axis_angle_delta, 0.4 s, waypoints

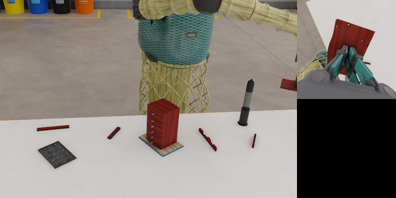R 617 388 244, 1 0 -100, 79 -61 1, 7. Base. Camera 1737 -562 854, -85 19 -49, 20 98 3

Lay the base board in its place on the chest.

position: 0.1 -7.6 4.2; rotation: 0.00 0.00 1.00 21.6; gripper: 0.0
base: 0.0 0.0 0.0
